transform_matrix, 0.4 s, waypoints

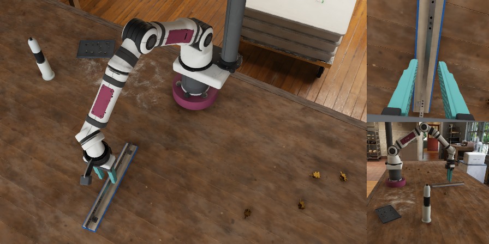R 464 -61 815, 0 0 -100, 15 -99 0, 32. Camera 763 382 1848, -48 -27 -84, -49 87 -1
matrix: 0.988 0.153 -0.003 0.464 0.153 -0.988 0.000 -0.061 -0.003 0.000 -1.000 0.815; gripper: 0.032

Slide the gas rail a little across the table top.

matrix: 0.990 0.144 -0.004 0.461 0.144 -0.990 0.000 -0.060 -0.004 -0.001 -1.000 0.786
